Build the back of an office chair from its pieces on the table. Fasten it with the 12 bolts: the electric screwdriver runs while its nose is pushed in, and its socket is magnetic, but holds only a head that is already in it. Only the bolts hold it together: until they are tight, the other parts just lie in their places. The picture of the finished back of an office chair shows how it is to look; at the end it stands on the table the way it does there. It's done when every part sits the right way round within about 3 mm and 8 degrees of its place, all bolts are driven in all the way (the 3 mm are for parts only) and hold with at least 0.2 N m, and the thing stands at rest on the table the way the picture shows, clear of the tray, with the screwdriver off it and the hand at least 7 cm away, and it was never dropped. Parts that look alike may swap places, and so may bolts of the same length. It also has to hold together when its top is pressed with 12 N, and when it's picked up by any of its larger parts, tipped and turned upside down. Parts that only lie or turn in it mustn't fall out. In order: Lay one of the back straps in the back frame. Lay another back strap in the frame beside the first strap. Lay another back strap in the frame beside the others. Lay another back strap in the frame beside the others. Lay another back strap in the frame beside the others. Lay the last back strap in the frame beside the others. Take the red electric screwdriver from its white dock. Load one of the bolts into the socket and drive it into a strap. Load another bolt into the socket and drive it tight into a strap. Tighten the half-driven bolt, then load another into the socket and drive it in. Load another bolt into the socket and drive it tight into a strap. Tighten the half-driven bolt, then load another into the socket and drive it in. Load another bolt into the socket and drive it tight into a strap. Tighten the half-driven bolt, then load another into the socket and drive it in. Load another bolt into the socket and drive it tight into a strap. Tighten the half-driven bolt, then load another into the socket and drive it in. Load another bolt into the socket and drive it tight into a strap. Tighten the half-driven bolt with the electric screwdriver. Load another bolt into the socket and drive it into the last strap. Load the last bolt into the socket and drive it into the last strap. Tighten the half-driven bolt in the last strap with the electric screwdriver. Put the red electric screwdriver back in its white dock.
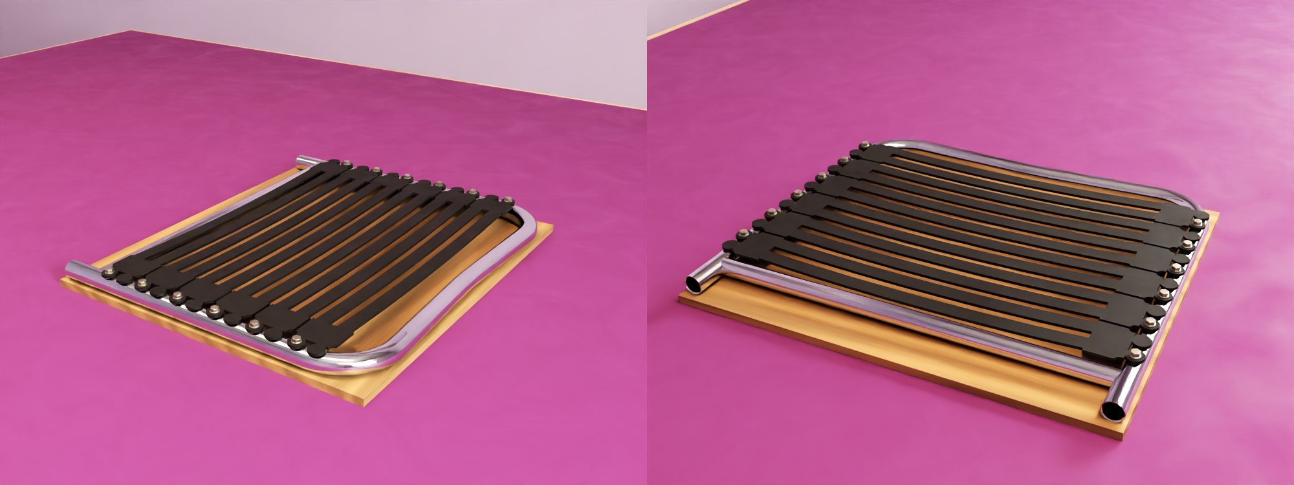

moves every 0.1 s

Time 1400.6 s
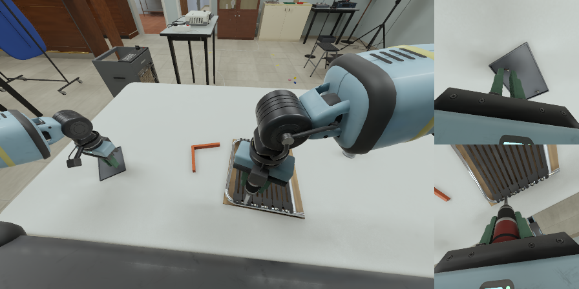C550 R524591291498600496591500458037e597512281 L396626330500600500403500525014e364546264 E505550

hold
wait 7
R500500500500498500500
R501500500500497500500
R501499500500497500500
R500497500
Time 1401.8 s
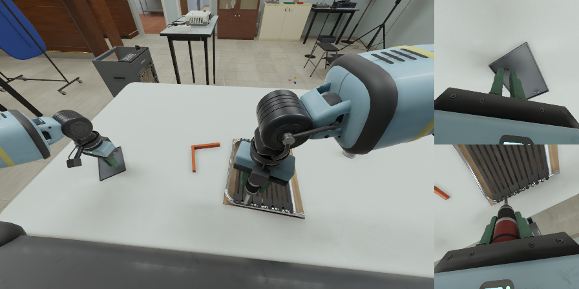C550 R524591290498600496592500461037e598513281 L396626330500600500403500525014e364546264 E505550

R500495500
R500493500
hold
hold
hold
hold
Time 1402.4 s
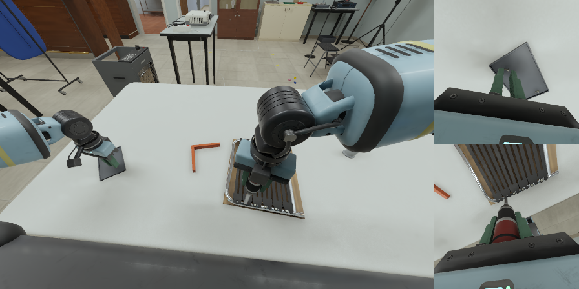C550 R524590290498600496592500461037e598512280 L396626330500600500403500525014e364546264 E505550

hold
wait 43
R498494501 L500498500501504500500
R495485504500499500500e495491499 L500494500502510500500
R486481510500495500500 L500492500502520499503
R474483518500489500500 L501494501503532498500
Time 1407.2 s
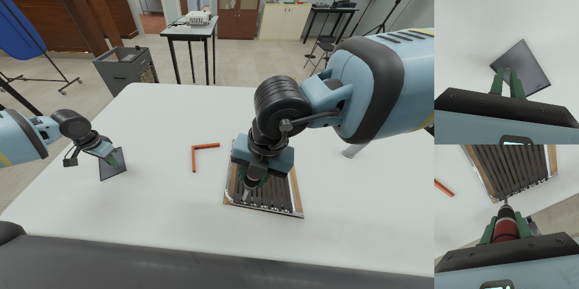C550 R521586293498600496593500464037e595510281 L397624330501600502408500540017e363546264 E505550

R468490522500485500500 L502499500504539497494
R468491524501484500500 L503499500504542496500
R471493522500483500500 L504499500503542496493
R471493522500482501500 L504500500503543496500e500498499
R470493522500483501500 L504501499502542495500
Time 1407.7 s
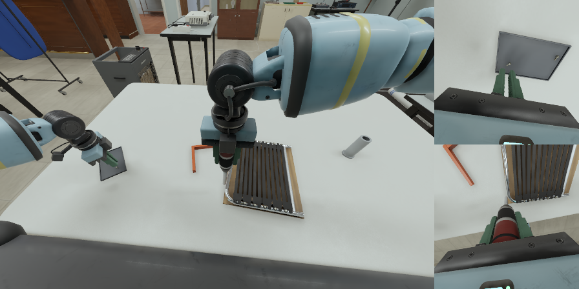C550 R505582305500600495600500494037e578513288 L398624330511599504462500592009e362547261 E505550

R469493523501485500500 L503503498501539495500
R474497519501488500500 L501506498501531496500
R481499514501492501500 L501507500501520497500
R490501508 L501506500500510499500
R496500503500499500500
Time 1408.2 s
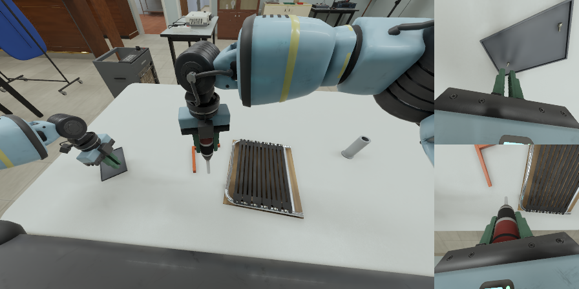C550 R493582314500600496599500513037e565517291 L399628330518598498509500600009e363549263 E505550

hold
hold
hold
hold
hold
R500499500
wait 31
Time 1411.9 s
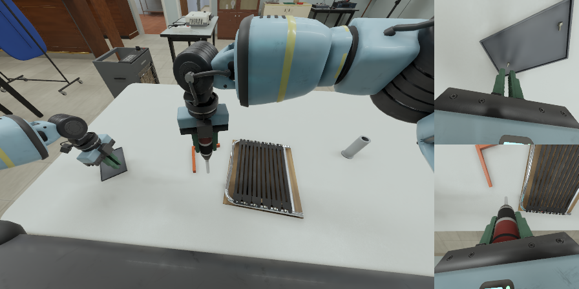C550 R493582315500600496599500513037e565517291 L399628330518598498509500600009e363549263 E505550

L500503500500503500500
L500506499500507500500
L500508499500507500500
L500507500500506500500
L500507500
